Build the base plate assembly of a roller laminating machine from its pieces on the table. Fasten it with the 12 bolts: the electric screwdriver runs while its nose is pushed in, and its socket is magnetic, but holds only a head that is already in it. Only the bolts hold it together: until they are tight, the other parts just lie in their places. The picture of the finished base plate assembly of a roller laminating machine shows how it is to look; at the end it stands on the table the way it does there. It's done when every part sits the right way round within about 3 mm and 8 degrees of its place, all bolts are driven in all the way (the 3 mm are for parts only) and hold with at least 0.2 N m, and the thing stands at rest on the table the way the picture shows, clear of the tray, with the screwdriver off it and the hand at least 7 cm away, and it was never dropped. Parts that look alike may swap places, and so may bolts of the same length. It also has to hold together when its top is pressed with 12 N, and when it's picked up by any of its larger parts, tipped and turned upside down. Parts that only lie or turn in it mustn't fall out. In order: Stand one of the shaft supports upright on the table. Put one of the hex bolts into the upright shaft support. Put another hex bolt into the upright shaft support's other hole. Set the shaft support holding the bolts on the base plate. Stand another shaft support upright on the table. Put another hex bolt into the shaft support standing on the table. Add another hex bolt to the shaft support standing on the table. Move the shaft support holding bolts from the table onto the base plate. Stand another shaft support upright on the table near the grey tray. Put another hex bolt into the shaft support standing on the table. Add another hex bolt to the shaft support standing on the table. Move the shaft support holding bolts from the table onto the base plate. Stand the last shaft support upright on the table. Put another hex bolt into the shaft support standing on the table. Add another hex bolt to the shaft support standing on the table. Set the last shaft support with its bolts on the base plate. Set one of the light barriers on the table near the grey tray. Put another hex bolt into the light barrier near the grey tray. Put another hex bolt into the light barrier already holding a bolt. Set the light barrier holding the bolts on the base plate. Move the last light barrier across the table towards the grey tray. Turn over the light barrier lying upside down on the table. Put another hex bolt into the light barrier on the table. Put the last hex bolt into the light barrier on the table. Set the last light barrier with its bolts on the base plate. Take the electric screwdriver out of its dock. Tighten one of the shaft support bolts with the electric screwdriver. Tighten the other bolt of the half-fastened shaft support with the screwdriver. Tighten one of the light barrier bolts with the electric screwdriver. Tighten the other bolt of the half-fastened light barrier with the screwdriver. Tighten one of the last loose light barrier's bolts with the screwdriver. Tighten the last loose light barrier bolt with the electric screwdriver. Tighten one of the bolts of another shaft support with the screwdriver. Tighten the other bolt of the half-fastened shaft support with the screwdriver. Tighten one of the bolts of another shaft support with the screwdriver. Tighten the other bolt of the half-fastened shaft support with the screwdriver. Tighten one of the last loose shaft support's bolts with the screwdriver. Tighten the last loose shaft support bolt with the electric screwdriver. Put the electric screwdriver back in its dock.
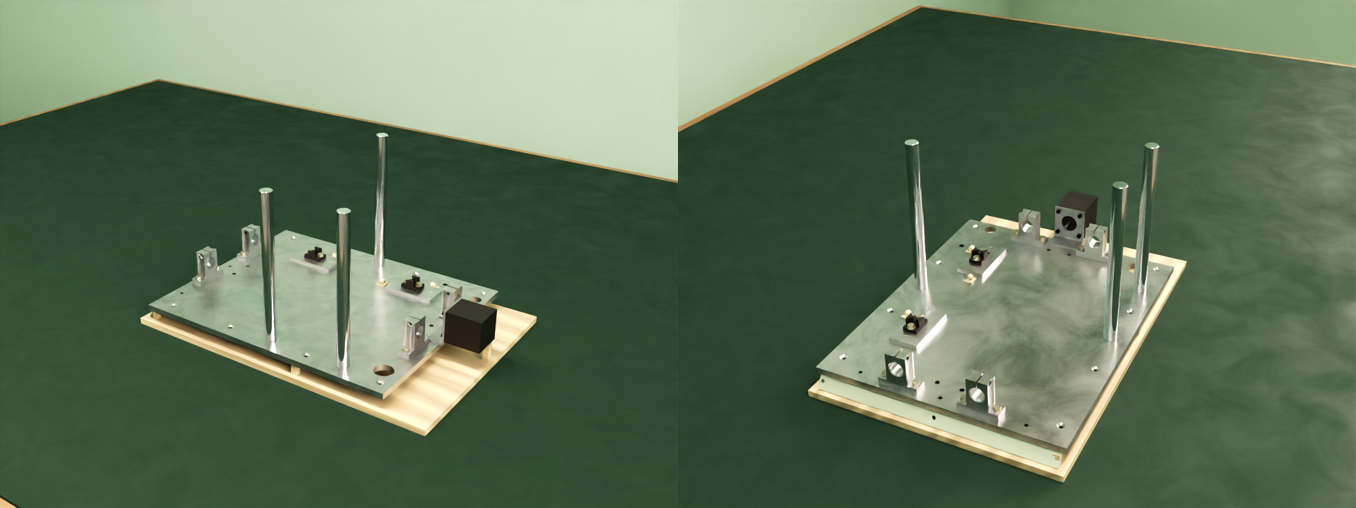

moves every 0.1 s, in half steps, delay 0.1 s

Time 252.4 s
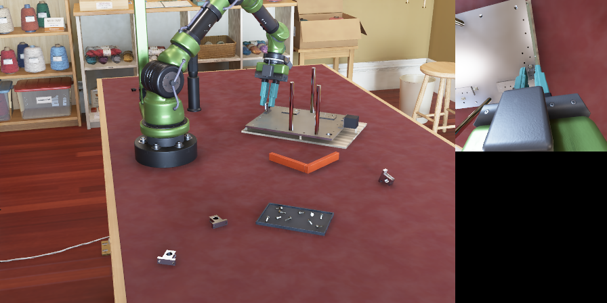C522 R532645704484594469411500545025e503551667

hold
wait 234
R500498500
R500494500
R500484500
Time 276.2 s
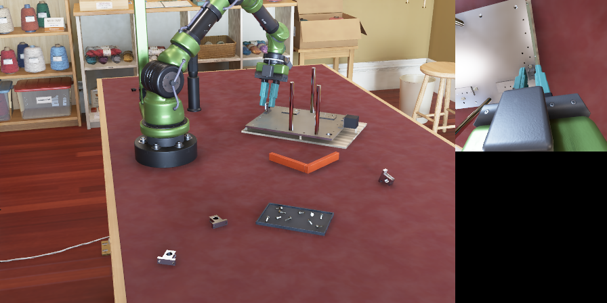C522 R532645704484594469411500545020e503550667

R500474500500500500518e498492490
R498464496500500503500
R493458489502502504500
R483454476505506509500
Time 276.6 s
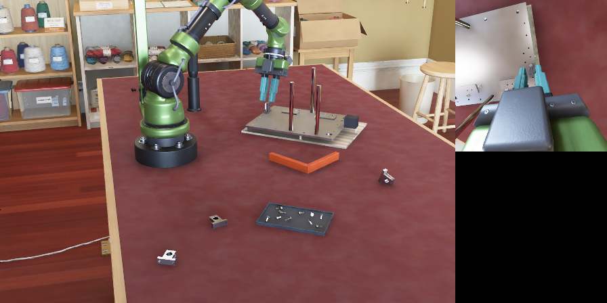C522 R531637703483594470411499546020e502547664

R473456460507508516500
R464464443515512523500
R456472431524518527500
R458478425535522526500
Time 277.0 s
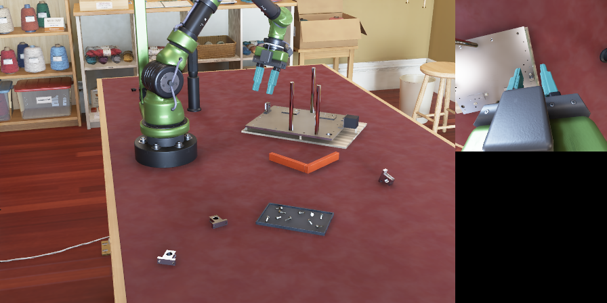C522 R524630691467593483417480553038e497538651

R464484424544524523500
R477490427547530515500
R490492430549534509500
R509494432548536498500
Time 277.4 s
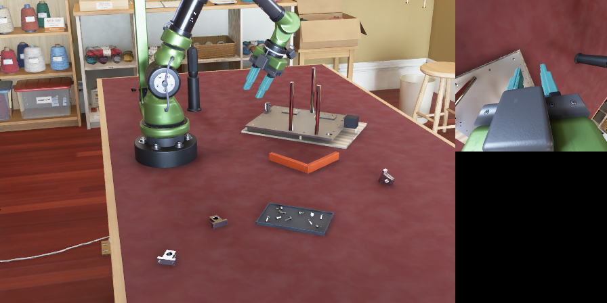C522 R519627678456588517431455556038e488530634

R524496432547540490500
R537496429542542483500
R545498426536544478500
R550502420527544473500
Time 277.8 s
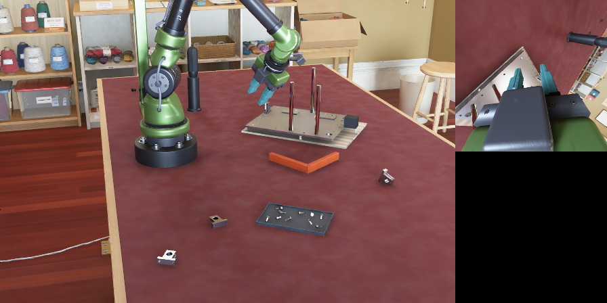C522 R526626661479577560444440558038e481528625

R550504414521546471500
R549504408514546473500
R547504404510544475500
R544506402506542477500
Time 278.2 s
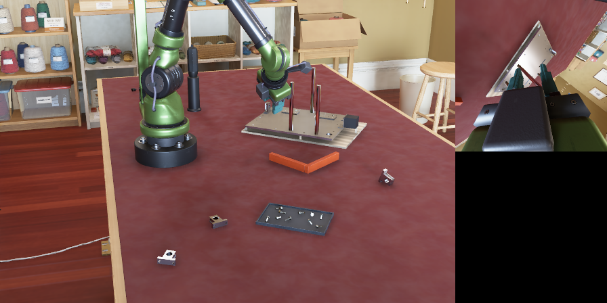C522 R535627644512571570452442566038e480528620

R539506398502542478500
R533506396498544480500
R528508396495544481500
R519510394493542484500
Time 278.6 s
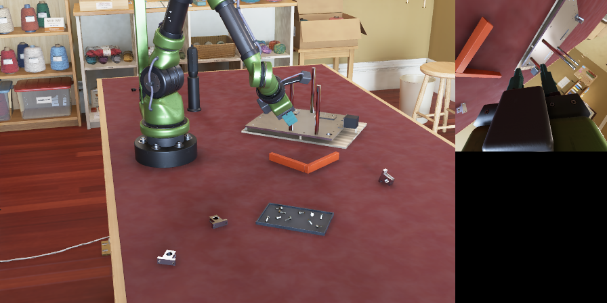C522 R544629619548564560469449580038e480529614

R513512389492542488500
R504510387490544490500
R496510388489544491500
R487510389488542493500e505504491
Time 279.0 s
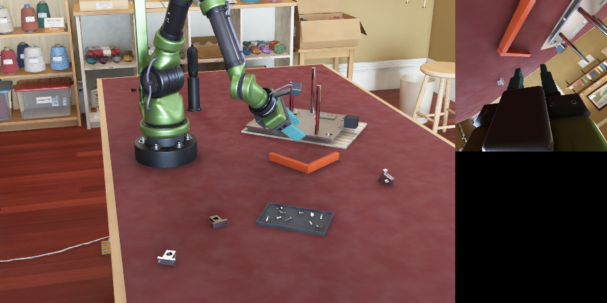C522 R545631596569563537492456590038e480530609

R482512390487542494500
R473514393486542499500e511504493
R464514396486544501500
R454514401486544504500
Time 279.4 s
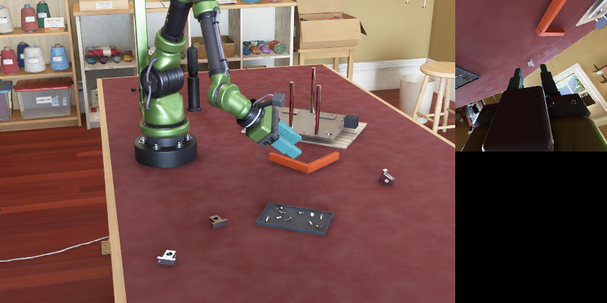C522 R539633573577564508520465592038e481531607

R446516402487544507500
R437518407487544507500
R427518412487544510500e508504494
R417520422489544514500
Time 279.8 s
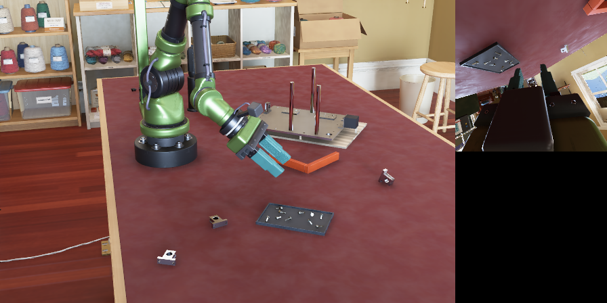C522 R526637552571567477550476583038e482532605

R411520435490544518500e510502503
R404522447492544519500
R402522459494542521500
R409522469495538522500
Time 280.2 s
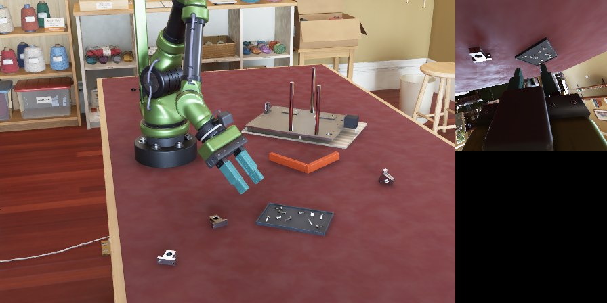C522 R506642540550573453576489564038e483532606

R420522481496532520500
R439518489497524516500
R458512494500516510500
R480504499499508504500
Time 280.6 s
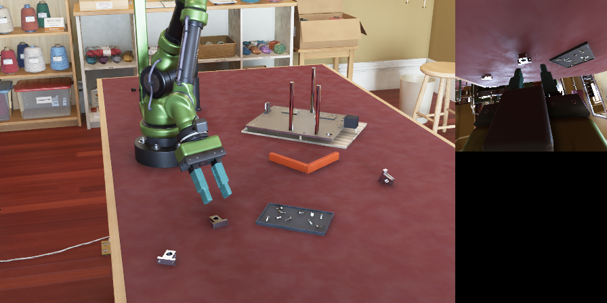C522 R492645537532577444587499549038e486534605

R493502499
hold
hold
hold
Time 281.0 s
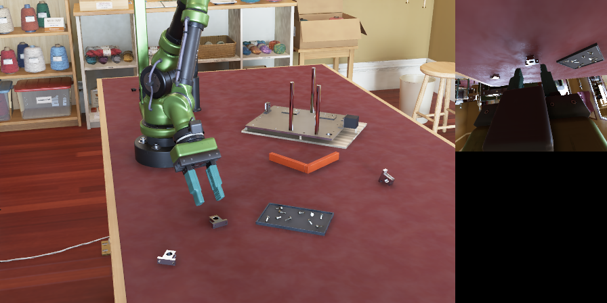C522 R491646537531577444588500548038e487534605

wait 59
R501502498500500500494
R504508495
R507514488
R510522482500498500504
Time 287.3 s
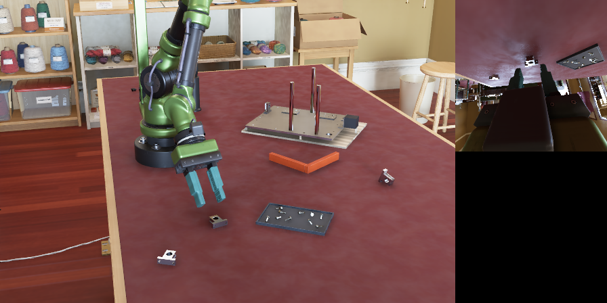C522 R492647536531577444588500548033e489535604

R509526479
R508524484
R507520488
R506514492
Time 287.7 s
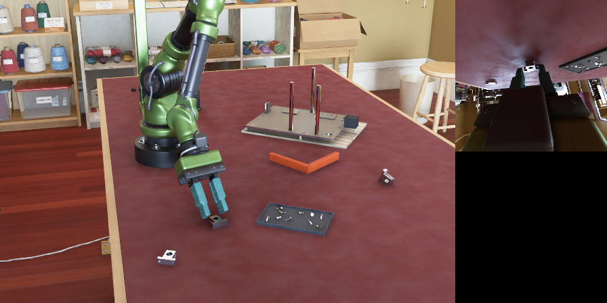C522 R494652532531577444587500549032e494541598

R504508495
hold
hold
R500500500500500500477
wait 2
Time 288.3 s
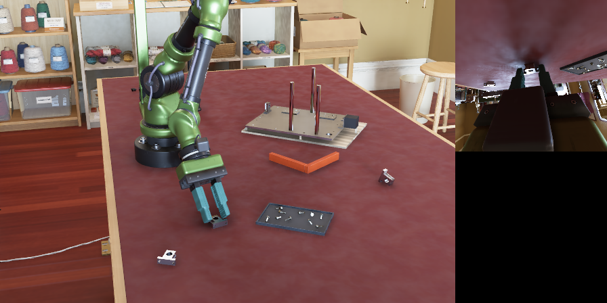C522 R495653532531577444587500548032e495542597

hold
hold
hold
hold
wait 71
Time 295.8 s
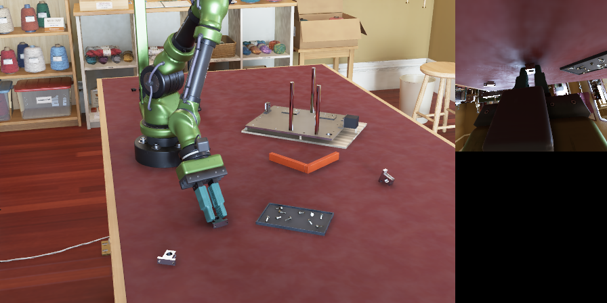C522 R495653532531577444587500549017e495542597

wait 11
R500498500
R500494500
R503486500
R507478501501498498500
R519472502504494498500
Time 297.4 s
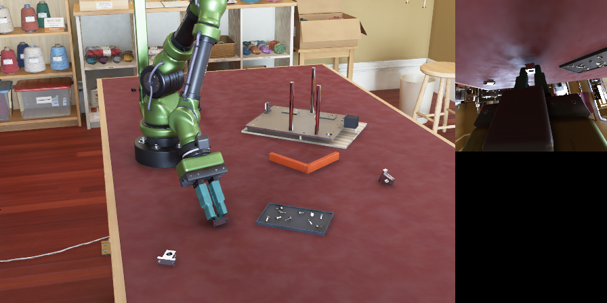C522 R495651532532577444587499549017e493539599

R535468505507490495500
R555470509511484493500
R575474512515478491500
R589476521522474489500
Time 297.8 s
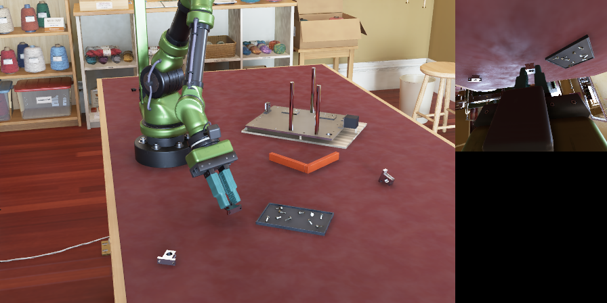C522 R506644534541579454581492558017e486534603

R592480536526472490500
R589486549532470492500
R584490561537468496500
R571496571543468501500
